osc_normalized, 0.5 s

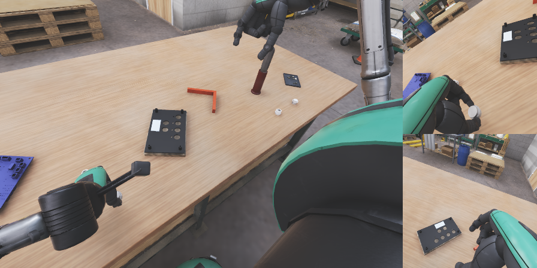R 396 -422 340, 0 38 -92, 100 0 0, 42, tips 15 8 124, 15 86 126, 6 44 75, -10 40 66, -21 39 60. L 382 -32 67, -2 -15 -99, -100 1 2, 12, tips 15 -26 125, 15 -62 126, 7 -45 65, -10 -42 57, -22 -41 52. Base. Head -38 42. Camera 126 -52 519, 49 -46 -74, -61 -79 9

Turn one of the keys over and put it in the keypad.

[0.160, 0.288, -0.204, 0.550, 0.006, 0.003, 1.00, 0.012, 0.196, -0.043, 0.019, -0.204, -0.039, 0.000, 0.000, -0.018, 0.000, -0.002, -0.019, 0.001, 0.004, -0.018, 0.165, -0.020, 0.103, -0.366, 0.137, 0.412, 1.00, 0.000, 0.000, 0.000, 0.000, 0.000, 0.000, 0.000, 0.000, 0.000, 0.000, 0.000, 0.000, 0.000, 0.000, 0.000, 0.000, 0.000, 0.000, 0.000, 0.000]
